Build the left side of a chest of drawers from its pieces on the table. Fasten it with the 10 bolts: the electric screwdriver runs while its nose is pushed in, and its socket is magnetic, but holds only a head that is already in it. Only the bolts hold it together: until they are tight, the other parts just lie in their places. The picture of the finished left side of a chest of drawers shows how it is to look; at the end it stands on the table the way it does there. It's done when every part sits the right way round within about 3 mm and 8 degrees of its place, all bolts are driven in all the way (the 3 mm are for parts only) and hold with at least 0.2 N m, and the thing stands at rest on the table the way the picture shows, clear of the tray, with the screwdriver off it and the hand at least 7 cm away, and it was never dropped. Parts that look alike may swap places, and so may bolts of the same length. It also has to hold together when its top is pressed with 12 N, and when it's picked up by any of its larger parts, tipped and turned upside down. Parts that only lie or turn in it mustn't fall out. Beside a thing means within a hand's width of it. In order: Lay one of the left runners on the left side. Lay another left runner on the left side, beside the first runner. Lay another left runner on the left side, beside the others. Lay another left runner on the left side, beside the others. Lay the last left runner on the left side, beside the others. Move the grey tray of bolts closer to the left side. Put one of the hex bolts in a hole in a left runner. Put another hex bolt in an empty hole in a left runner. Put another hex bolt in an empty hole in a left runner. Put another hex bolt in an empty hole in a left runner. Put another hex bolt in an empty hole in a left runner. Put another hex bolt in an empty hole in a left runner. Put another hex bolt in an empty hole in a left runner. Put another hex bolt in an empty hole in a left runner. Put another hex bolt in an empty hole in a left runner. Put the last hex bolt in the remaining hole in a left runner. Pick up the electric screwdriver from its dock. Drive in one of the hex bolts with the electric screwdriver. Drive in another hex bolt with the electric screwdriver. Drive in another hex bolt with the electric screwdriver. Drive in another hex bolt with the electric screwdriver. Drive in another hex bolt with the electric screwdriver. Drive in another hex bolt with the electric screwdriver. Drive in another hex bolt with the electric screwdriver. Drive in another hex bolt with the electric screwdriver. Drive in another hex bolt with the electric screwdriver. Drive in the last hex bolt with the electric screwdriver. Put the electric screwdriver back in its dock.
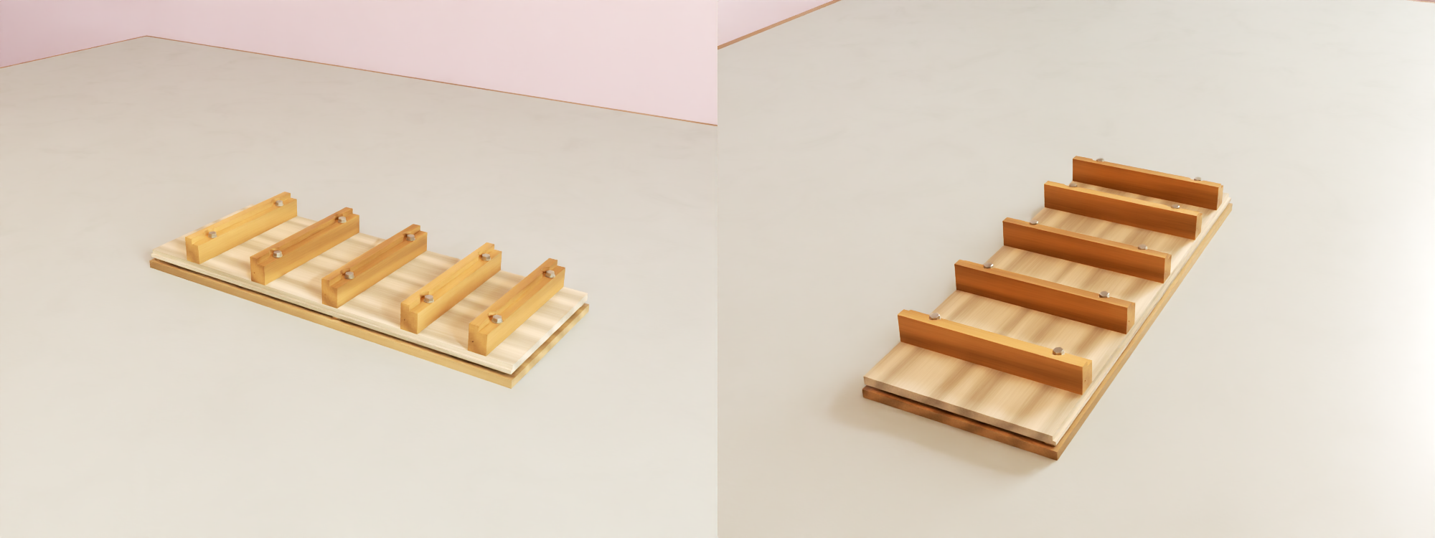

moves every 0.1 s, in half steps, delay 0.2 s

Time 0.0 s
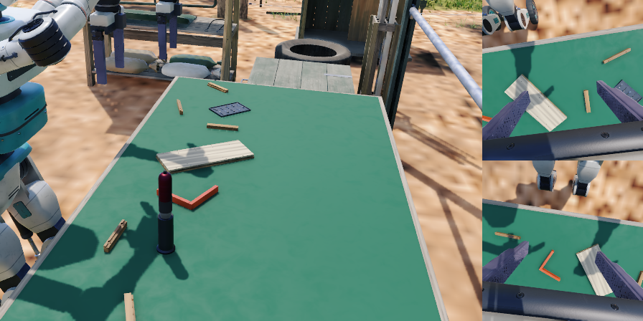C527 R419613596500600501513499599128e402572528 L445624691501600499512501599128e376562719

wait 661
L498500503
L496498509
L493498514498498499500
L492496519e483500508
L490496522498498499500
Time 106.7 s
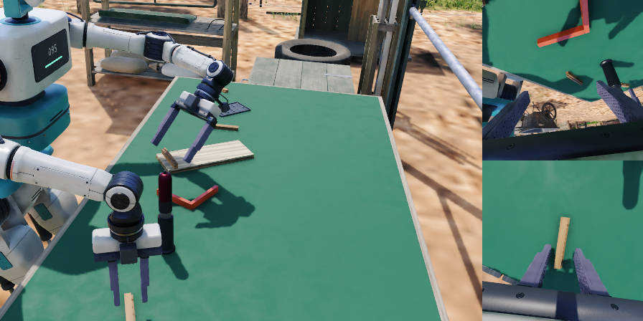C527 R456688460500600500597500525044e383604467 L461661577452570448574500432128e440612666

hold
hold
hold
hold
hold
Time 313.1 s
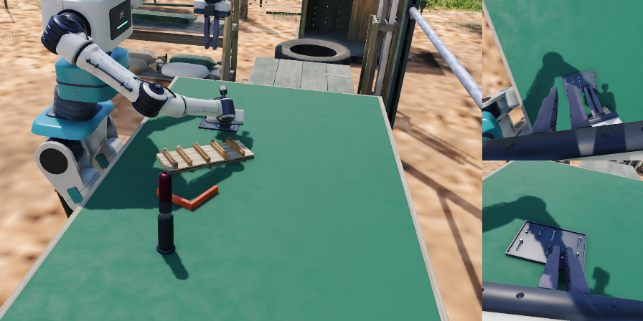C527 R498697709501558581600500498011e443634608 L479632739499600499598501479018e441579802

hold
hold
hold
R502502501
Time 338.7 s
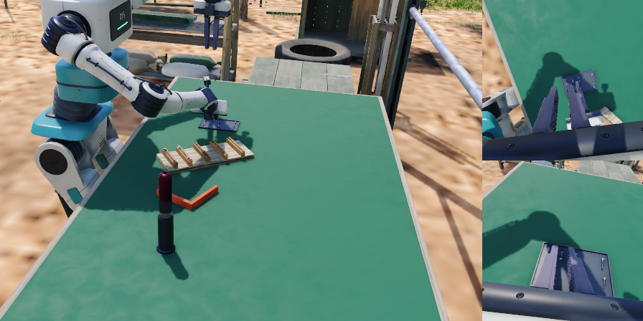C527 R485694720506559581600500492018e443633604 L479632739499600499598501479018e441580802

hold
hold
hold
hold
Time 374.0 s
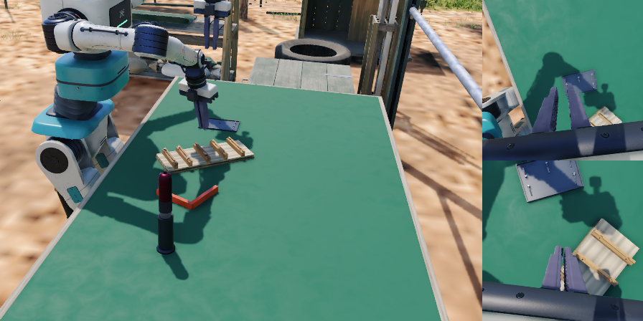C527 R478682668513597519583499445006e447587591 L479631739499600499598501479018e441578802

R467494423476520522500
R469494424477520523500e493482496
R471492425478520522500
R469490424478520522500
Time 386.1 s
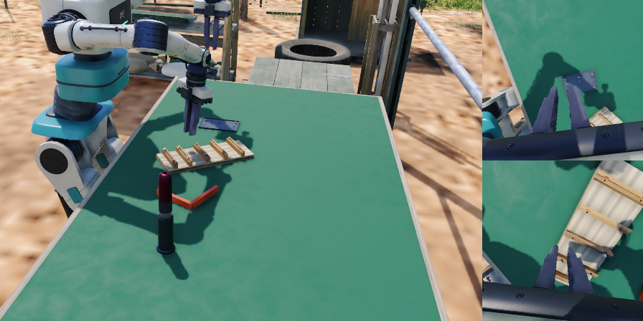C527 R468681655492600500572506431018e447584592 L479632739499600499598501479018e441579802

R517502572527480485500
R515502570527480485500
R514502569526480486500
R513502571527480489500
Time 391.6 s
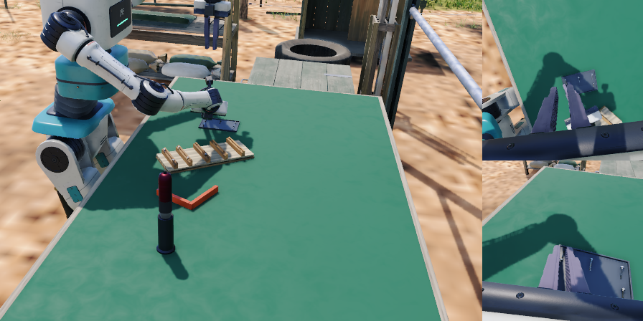C527 R478694722489559580599510506011e442633610 L479632739499600499598501479018e441578802

R503510499
hold
R503502499
R503500499
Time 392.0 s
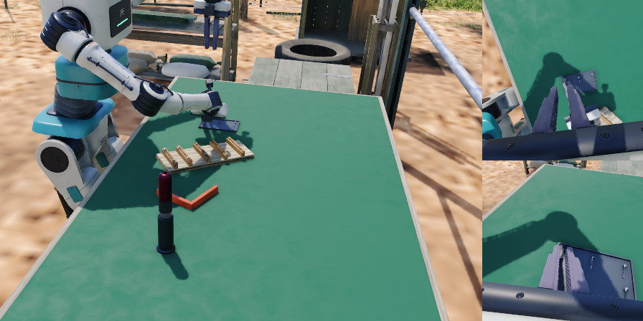C527 R478697722489559580599510506011e442635611 L479632739499600499598501479018e441578802

R504500501
R506500502
R504500501
R501500498501500498500
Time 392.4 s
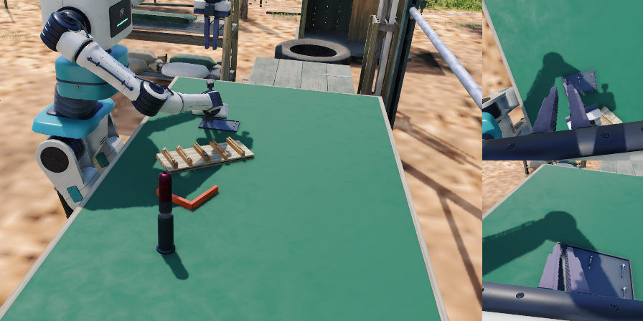C527 R478697722489559580599510506011e442635612 L479632739499600499598501479018e441578802

R498502499502500494500
R497504501499500490500
R497504501501500488500
R500504500502500489500
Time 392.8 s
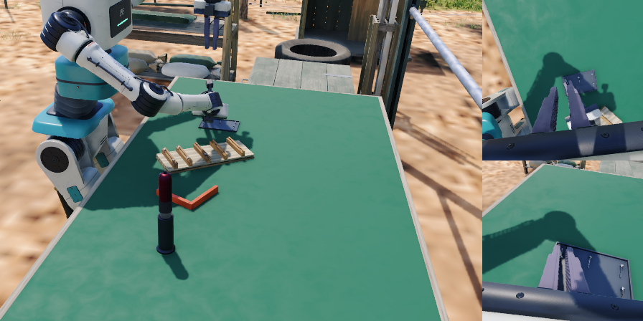C527 R479697722490558581600507506011e442635611 L479632739499600499598501479018e441578802

R500504500501500491500
hold
hold
R498504499499500502489
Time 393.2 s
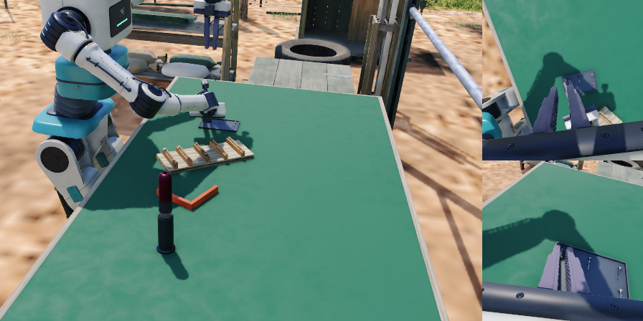C527 R479697723495558581600500506011e441635609 L479632739499600499598501479018e441578802

hold
hold
hold
hold
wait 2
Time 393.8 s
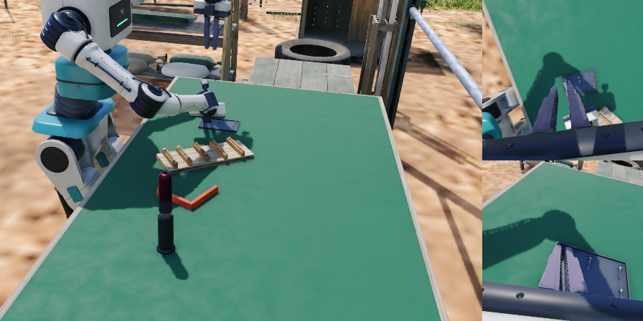C527 R478697723495558581600500506006e441635609 L479632739499600499598501479018e441578802

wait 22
R500502500
R501498498496498499500
R499490497491498499500
R498472496487496498500
R500460493482492498500
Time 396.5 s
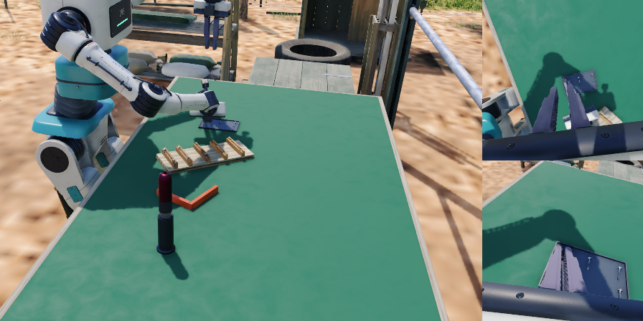C527 R479697722494560580600500507006e441635609 L479632739499600499598501479018e441578802

R502458479475490498500
R505460465469488496500
R510468449467486495500
R511478437466486494500
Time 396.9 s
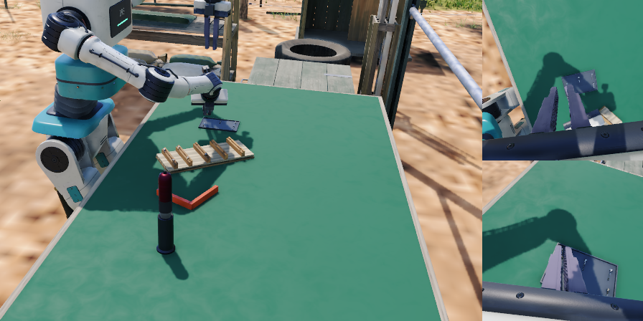C527 R479688719492572569599499513006e448623609 L479632739499600499598501479018e441578802

R512486428466486494500
R513492422464486493500
R514494418465488491500
R514492418466488489500
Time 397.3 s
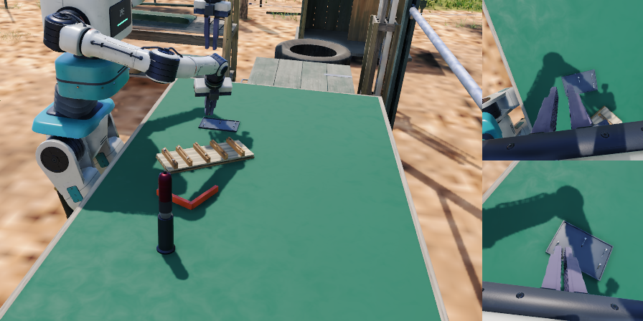C527 R481684705490588547597499523006e452609609 L479632739499600499598501479018e441578802

R517494417466486489500
R520494420466486489500
R520492420466486487500e502454504
R517492420466486487500 Le501500498
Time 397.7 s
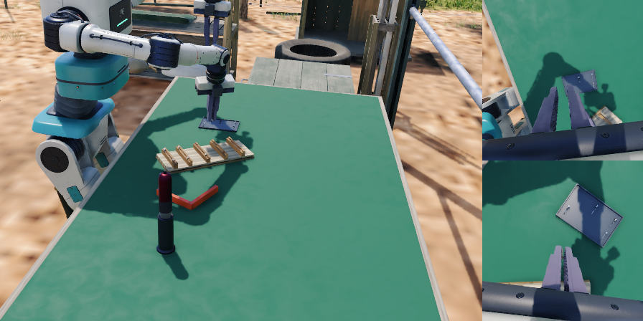C527 R485682686494597522594498533006e453598608 L479632739499600499598501479018e441578802

R519492421467486485500e500462500
R520492420468486486500 Le501504498
R520490420470488484500e497464498
R516496419468488483500
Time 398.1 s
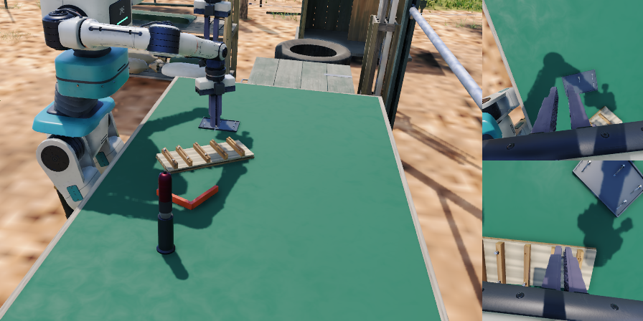C527 R490680669505600497590497544006e453590608 L479631739499600499598501479018e441577802

R519494428471486483500
R516504436472488484500
R515514450477490484500
R512522465480490487500
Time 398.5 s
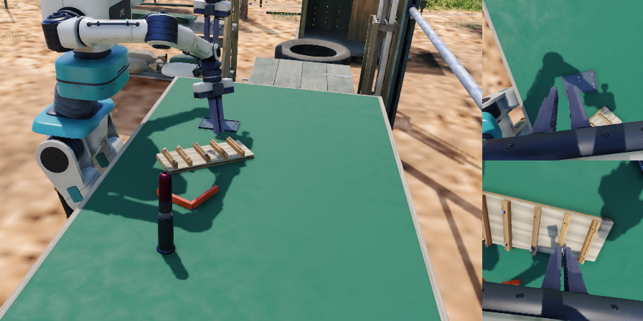C527 R494679652519595476584497553006e452583606 L479631739499600499598501479018e441578802

R506528480483492489500
R504530491487494491500
R502524497492496494500
R501514498496498495500
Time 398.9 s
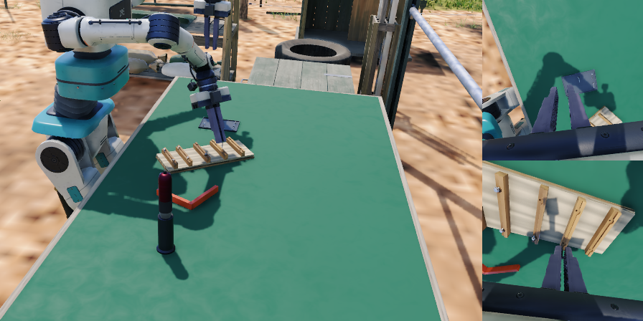C527 R496684645530588464580497559006e453584609 L479632739499600499598501479018e441578802

R500506500
hold
hold
hold
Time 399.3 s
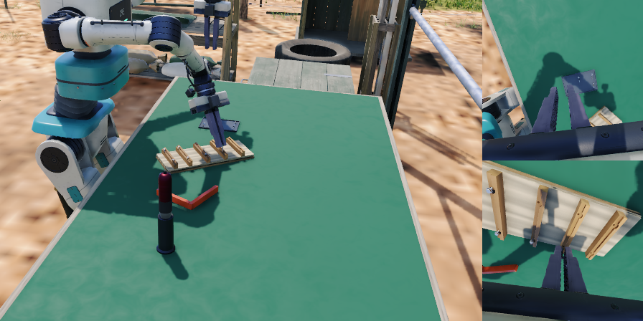C527 R496687645533587462579497561006e454586612 L479632739499600499598501479018e441578802

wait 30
R500502500
R501504503
R501506503
hold
R498504499
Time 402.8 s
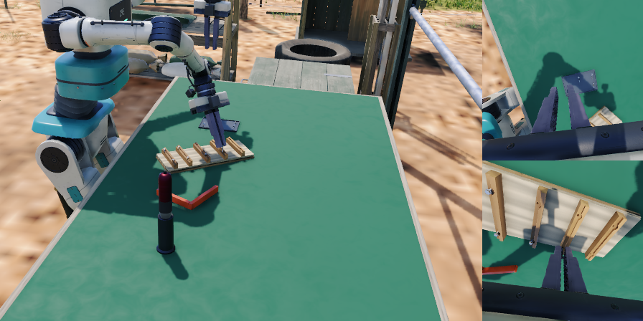C527 R496688645533587462580497561006e454586612 L479632739499600499598501479018e441578802

R498504499
R501504498
R504502498
R501504498
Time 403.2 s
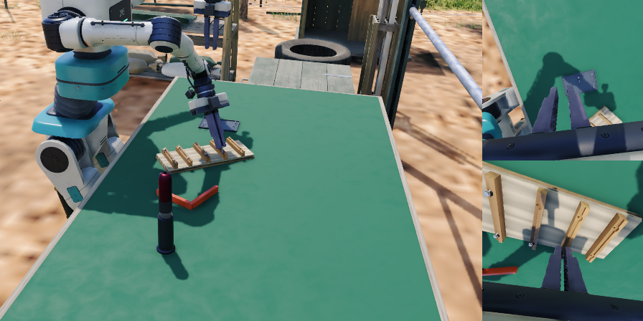C527 R496688645533587462580497561006e454587612 L479632739499600499598501479018e441578802

R500504500
R500504500
hold
hold
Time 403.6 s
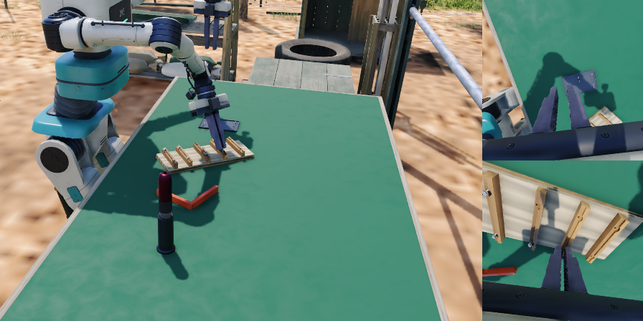C527 R496689645533587462580497561006e454587612 L479632739499600499598501479018e441578802

hold
hold
hold
hold
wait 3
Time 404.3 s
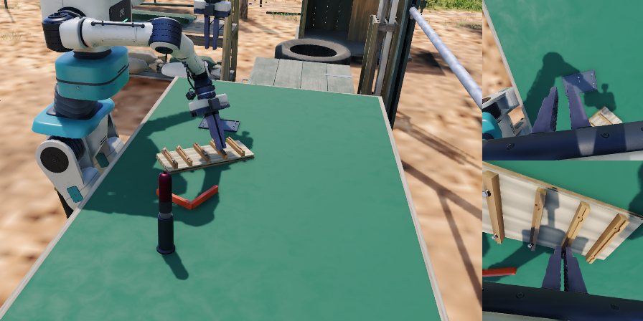C527 R496689645533587462579497561006e454587612 L479632739499600499598501479018e441578802

hold
hold
hold
hold
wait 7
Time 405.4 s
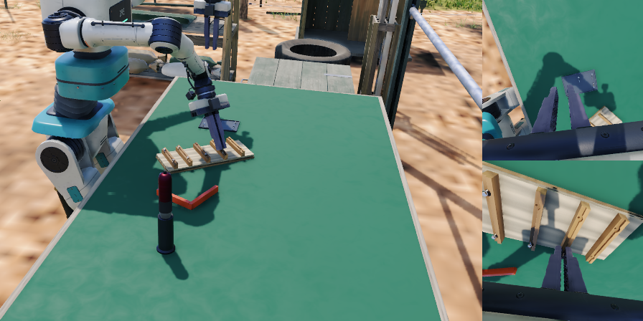C527 R496689644533587462580497561006e454587612 L479632739499600499598501479018e441578802

hold
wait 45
R502502501
R502502501500500500514
R500502500500500500512
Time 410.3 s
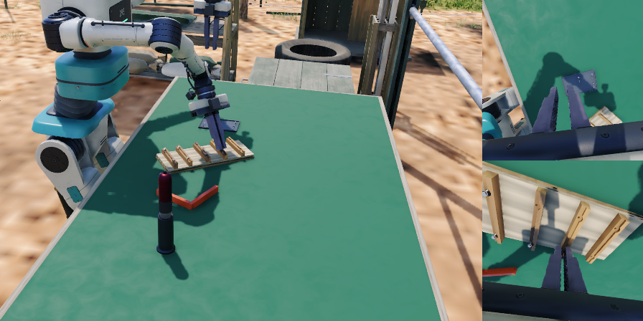C527 R496689644533587462580497561006e454587612 L479632739499600499598501479018e441578802

hold
hold
R500496500 L500502500502498501500
R500486500 L502504501503494499500
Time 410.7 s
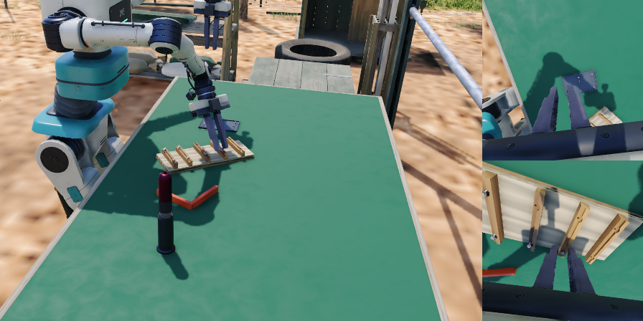C527 R496690645533587462579497561020e454588613 L479632739499600499598501479018e441578802

R498470499 L503506499503490499500
R493452496501504503500 L503510499504486498500
R486438488504510505500 L503512499506480499500
R475428476508518506500 L503516499507474500500
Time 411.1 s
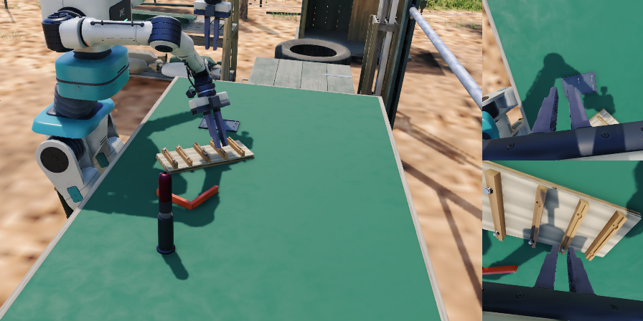C527 R496686644533587462579496561018e454585612 L479632739499600500599501483018e442578801

R467426463512524508500 L504518501510468499500
R460430456515530510500 L504520501510466499500
R455438453517532511500e463460429 L504522501511466502500
R455442453518532509500 L504522501511466502500
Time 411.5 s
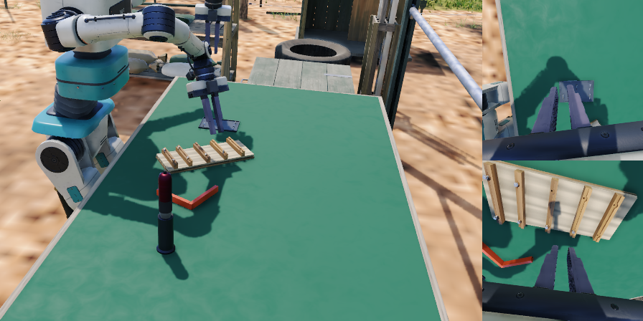C527 R491671639525590464586497550018e450576602 L480636739499600506600501503018e444578799

R458444455516534508500 L504522501511466502500
R460446456517534507500 L504522501511464502500
R460444456518532505500 L503522499509464504500e516498480
R460442456518532505500 L501522498509466504500
